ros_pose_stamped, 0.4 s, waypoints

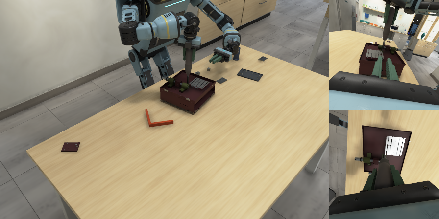R 461 -213 1029, 0 0 -100, 87 49 0, 36. L 460 11 925, -1 -100 -8, -100 1 1, 13. Base. Camera 1353 -1272 1768, -56 55 -62, 70 71 0
right_pose: {position: {x: 0.4605, y: -0.2132, z: 1.0287}, orientation: {x: -0.504, y: -0.864, z: -0.001, w: 0.002}}
right_gripper: {position: 0.0360}
left_pose: {position: {x: 0.4601, y: 0.0106, z: 0.9250}, orientation: {x: 0.519, y: -0.521, z: 0.474, w: 0.484}}
left_gripper: {position: 0.0128}
base: {forward: 0.0000, left: 0.0000, turn_left: 0.000}

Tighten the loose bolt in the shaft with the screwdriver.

right_pose: {position: {x: 0.4604, y: -0.2132, z: 1.0237}, orientation: {x: -0.504, y: -0.864, z: -0.001, w: 0.001}}
right_gripper: {position: 0.0005}
left_pose: {position: {x: 0.4601, y: 0.0105, z: 0.9249}, orientation: {x: 0.518, y: -0.521, z: 0.475, w: 0.485}}
base: {forward: 0.0000, left: 0.0002, turn_left: 0.000}
